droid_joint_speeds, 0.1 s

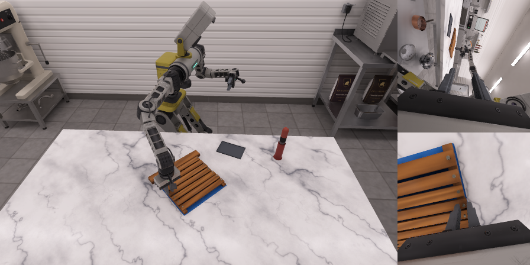R joints 96 95 -115 51 -79 75 -12, 229 -732 45, 0 0 -100, -54 -84 0, 16. L joints -10 33 5 115 123 -81 -166, 309 142 140, 0 -100 1, 0 1 100, 40. Torso joints 339. Base. Camera 585 -1324 987, -25 72 -65, 95 31 -1

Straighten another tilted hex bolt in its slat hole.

[-0.06, -0.05, -0.09, -0.07, 0.13, -0.08, -0.05, 0.88, 0.00, 0.00, 0.00, 0.00, 0.00, 0.00, 0.00, 0.63, 0.000, 0.000, 0.000, 0.00]
